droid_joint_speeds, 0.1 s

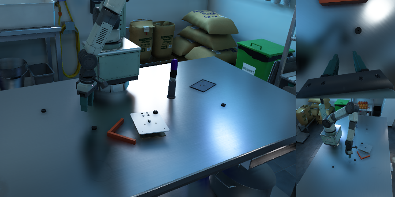R joints 6 52 -34 126 71 25 39, 298 -251 74, -4 -3 -100, 68 -73 0, 44. Camera 1450 -645 749, -75 47 -46, 50 86 6

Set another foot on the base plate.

[-0.08, 0.35, -0.39, -0.11, -0.37, -0.06, 0.29, 0.53]
